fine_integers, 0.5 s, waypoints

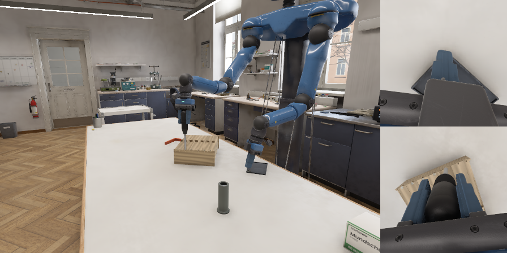R 689 -199 251, 16 9 -98, 43 -90 -1, 36. L 519 103 43, 22 -13 -97, -50 -87 0, 0. Base. Camera 1428 722 501, -63 -74 -23, -76 65 -2
68863,-19905,25079,-30053,-6782,-2787,3641,51865,10270,4258,29448,-7918,3825,0,0,0,0

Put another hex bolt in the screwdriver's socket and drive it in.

68842,-19900,24148,-30011,-6763,-2731,2791,52003,10233,4158,29456,-7920,3793,35,-3,-2,0
